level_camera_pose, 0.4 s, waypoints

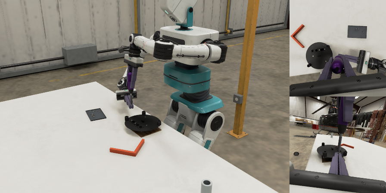R -92 675 1512, 25 14 -96, -97 0 -25, 2. L -91 540 1500, -15 98 -10, -56 -1 83, 33. Base. Camera 751, -1 38 93, 100 2 0
R477669628525514404403500475002 L477635625485598490444499583033 B500500500

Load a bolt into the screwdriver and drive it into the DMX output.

R477668628525513404403500475000 L478637625486598490444500583023
